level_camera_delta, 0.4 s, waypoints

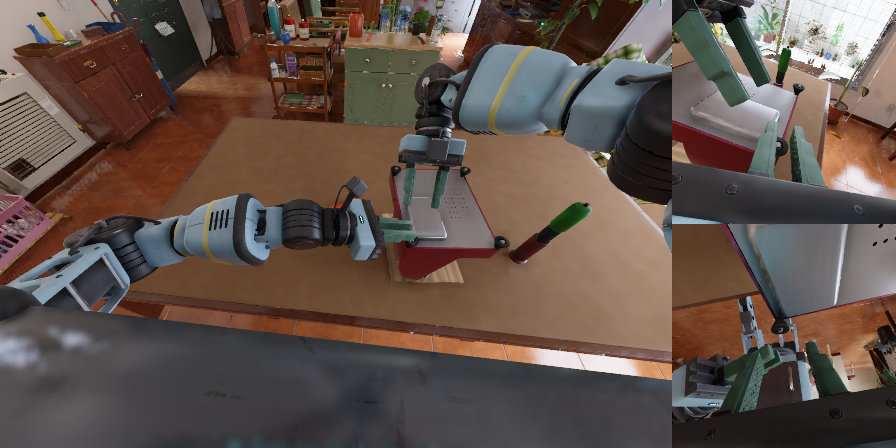R 175 335 315, -10 74 -66, 99 5 -9, 47. L 141 362 260, 95 26 14, 15 -3 -99, 15. Base. Camera 606, 0 79 61, 100 0 0

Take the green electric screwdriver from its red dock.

R570465508532487531507 L500500500
